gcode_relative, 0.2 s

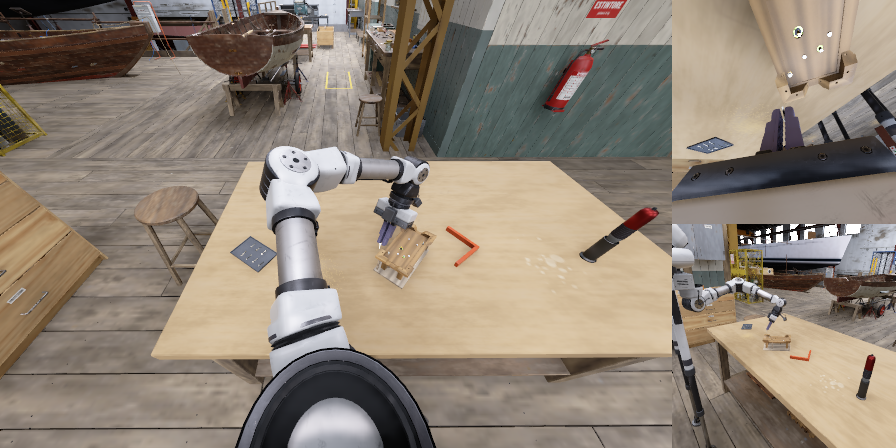R 695 -146 136, -34 28 -90, -70 -72 4, 5. Base. Head 0 46. Camera 251 0 671, 69 0 -72, 0 -100 0

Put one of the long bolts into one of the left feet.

G91 G1 X-0.9 Y-11.1 Z-11.5 A1.7 B2.2 C0.1 S0.0
